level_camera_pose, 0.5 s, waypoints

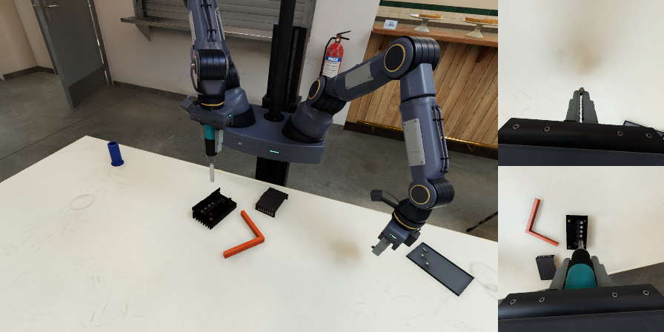R -83 409 679, -1 100 -2, -87 0 49, 33. L 391 593 479, -17 98 7, 69 7 72, 3. Base. Camera 1420, 3 57 82, 100 -6 0
R479602420499600498413500549033 L598648370483598507569507572003 B500500500

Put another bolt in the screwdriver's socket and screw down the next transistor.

R479602420499600498413501549000 L548645384449579534562506578000
